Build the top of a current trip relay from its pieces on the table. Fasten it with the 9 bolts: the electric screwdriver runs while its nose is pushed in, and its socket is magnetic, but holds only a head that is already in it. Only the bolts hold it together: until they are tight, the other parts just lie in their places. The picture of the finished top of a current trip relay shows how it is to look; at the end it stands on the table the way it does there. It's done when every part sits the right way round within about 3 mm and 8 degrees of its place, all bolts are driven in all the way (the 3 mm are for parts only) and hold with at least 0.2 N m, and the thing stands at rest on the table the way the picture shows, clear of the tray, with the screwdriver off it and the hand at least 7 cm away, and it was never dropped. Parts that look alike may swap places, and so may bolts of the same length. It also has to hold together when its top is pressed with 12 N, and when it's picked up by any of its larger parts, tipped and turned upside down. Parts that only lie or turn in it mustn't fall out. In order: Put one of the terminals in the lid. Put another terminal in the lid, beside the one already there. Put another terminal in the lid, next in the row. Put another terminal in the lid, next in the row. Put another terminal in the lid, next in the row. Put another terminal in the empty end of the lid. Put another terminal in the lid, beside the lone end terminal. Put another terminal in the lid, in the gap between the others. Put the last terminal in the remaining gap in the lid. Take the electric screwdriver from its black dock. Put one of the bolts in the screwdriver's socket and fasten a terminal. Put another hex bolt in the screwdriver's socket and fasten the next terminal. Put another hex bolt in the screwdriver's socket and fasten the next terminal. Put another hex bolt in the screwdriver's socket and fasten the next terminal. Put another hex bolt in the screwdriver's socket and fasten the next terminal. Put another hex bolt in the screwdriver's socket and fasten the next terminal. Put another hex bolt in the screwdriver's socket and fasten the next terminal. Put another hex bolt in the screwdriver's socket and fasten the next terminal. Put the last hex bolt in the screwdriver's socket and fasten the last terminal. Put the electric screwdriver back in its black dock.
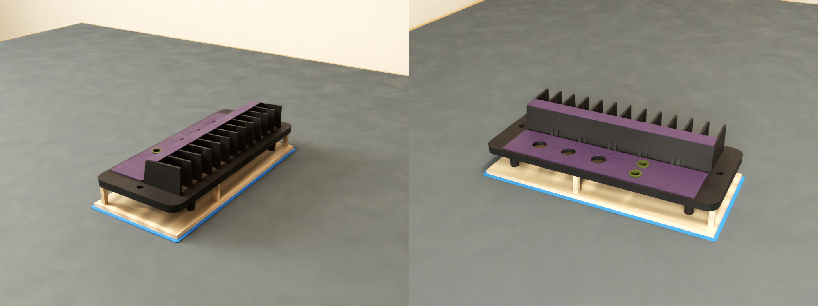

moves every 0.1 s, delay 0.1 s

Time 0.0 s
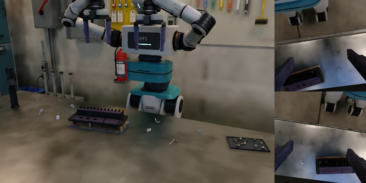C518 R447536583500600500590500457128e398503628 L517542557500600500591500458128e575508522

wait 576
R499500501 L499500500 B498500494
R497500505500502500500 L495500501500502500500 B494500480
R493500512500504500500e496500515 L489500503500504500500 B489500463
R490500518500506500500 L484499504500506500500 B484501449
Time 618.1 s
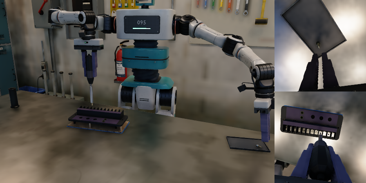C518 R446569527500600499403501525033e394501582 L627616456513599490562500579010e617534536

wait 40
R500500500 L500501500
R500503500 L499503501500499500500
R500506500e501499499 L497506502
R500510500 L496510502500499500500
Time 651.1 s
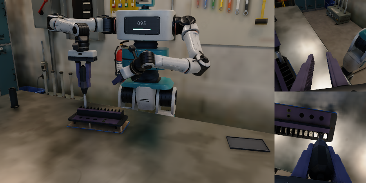C518 R437583530500600499403500525033e389508588 L475578539446552566570484570030e576556532

hold
R500503500
hold
hold
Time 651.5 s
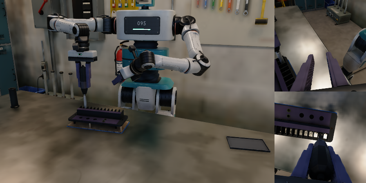C518 R437583530500600499403500525033e390509588 L475578539446552566570484570030e576556532

R500504501
hold
hold
hold
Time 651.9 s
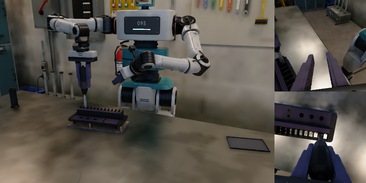C518 R437583530500600499403500525033e390509588 L475578539446552566570484570030e576556532

hold
R500504501
hold
hold
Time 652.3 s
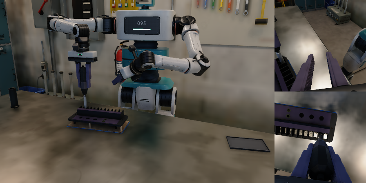C518 R437583530500600499403500525033e389509588 L475578539446552566570484570030e576556532

hold
hold
hold
hold
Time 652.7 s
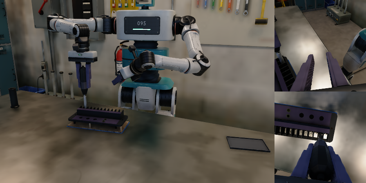C518 R437584530500600499403500525033e389509588 L475578539446552566570484570030e576556532

R499503501
hold
R500503501
R500503501
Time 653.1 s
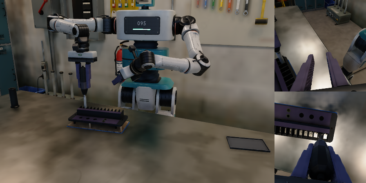C518 R437584530500600499403500525033e389509588 L475578539446552566570484570030e576556532

hold
hold
hold
hold
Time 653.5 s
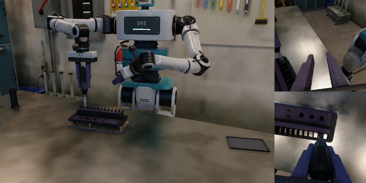C518 R437584530500600499403500525033e389509588 L475578539446552566570484570030e576556532

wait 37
R500502501
R500500501
R500496500
R500491500
R500482499
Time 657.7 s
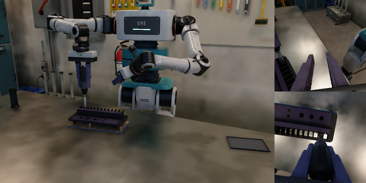C518 R437582530500600499403500525033e389508588 L475579539446552566570484570030e576556532

R500475500
R500475500
R500476500
R500481500e501489501
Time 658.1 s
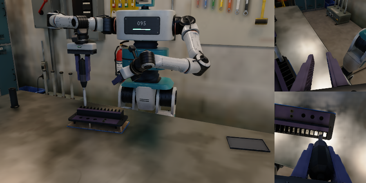C518 R437572530500600499403500525033e390505588 L475578539446552566570484570030e576556532

R500486500
R499492500
hold
hold
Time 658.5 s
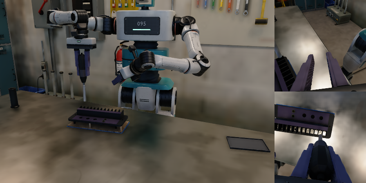C518 R437568530500600500403500525033e390502589 L475578539446552566570484570030e576556532

hold
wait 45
R498499501500501500500
R492498503500503500500
R483496507500507500500
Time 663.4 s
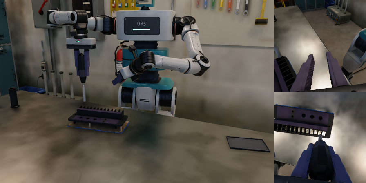C518 R435568530500600500404500527033e389502590 L475578539446552566570484570030e576556532

R471494511500511500500
R462492515500514500500
R457492518500516500500
R455492520500517500500
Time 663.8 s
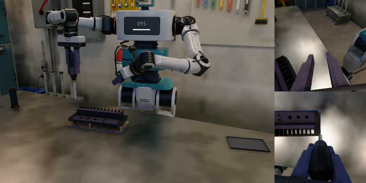C518 R419566536500600499412501547033e383504603 L475578539446552566570484570030e576556532

R454493519500517500500
R455493518500517501500
R454491519501518501500e495500528
R454490519501518500500
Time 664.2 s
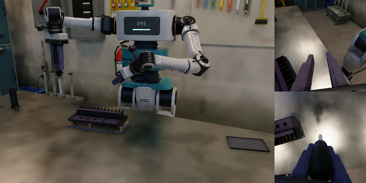C518 R398563545500600499428501569033e379505617 L475578539446552566570484570030e576556532

R455491520500517500500
R455492520500517501500
R454491518500517501500
R454491518500517501500
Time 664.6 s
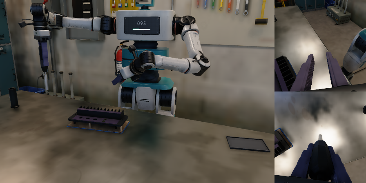C518 R378559554500600499449501586033e379507628 L475578539446552566570484570030e576556532

R454492518500517501500
R454491519500518501500
R454490519500518500500
R454491519501517500500
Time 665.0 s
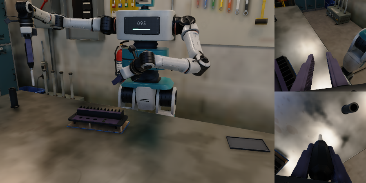C518 R357556562501600499474501597033e379508632 L475578539446552566570484570030e576556532

R454491519500517501500
R455490519500517502500
R455490518500517502500e500491491
R457492516500516501500
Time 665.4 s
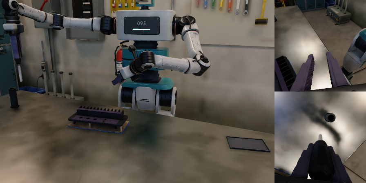C518 R336552571501600499501501600033e379506629 L475578539446552566570484570030e576556532

R464497513500514501500
R473504509501510501500
R483510505501506502500
R492512502
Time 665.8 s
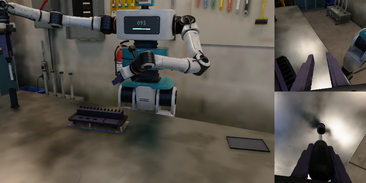C518 R324554576500600500517500598033e379504624 L475579539446552566570484570030e576556532

R497510500500501501500
R500506499
hold
hold
